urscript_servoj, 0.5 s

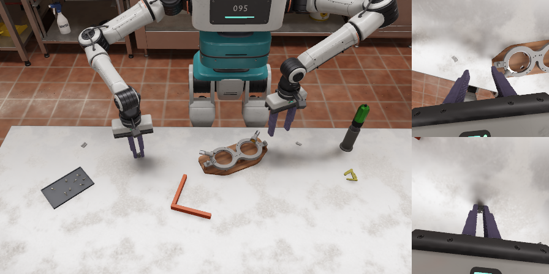R joints 53 62 -64 98 -108 84 21, 446 -363 13, 0 0 -100, 19 -98 0, 14. L joints 112 32 -126 113 -80 61 97, 404 142 87, 0 0 -100, 40 -92 0, 57. Torso joints 332. Base. Camera 1245 -138 984, -67 2 -74, 2 100 0
servoj([0.9192, 1.0824, -1.1178, 1.7031, -1.8794, 1.4732, 0.3725]) # right
rq_move(227) # right
servoj([1.9576, 0.5505, -2.2068, 1.9712, -1.4038, 1.0661, 1.6871]) # left
rq_move(142) # left
set_torso([0.332])
set_base([0.000, 0.000, 0.0000])

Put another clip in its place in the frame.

servoj([0.9315, 1.0841, -1.1131, 1.7157, -1.8723, 1.4918, 0.3635]) # right
rq_move(233) # right
servoj([1.9833, 0.6108, -2.2187, 2.0161, -1.4123, 1.0783, 1.6710]) # left
set_base([0.000, 0.000, -0.0001])
